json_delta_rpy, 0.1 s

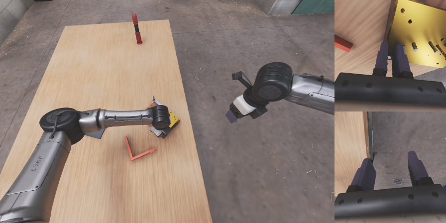R 451 -251 276, 0 0 -100, 46 -89 0, 60. L 454 42 57, 2 3 -100, 79 -62 0, 12. Base. Head 2 62. Camera 224 2 704, 47 2 -88, 3 -100 0

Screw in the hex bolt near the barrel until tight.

{"left": {"rotation": {"roll": 0.0, "pitch": 0.0, "yaw": 2.0}}}
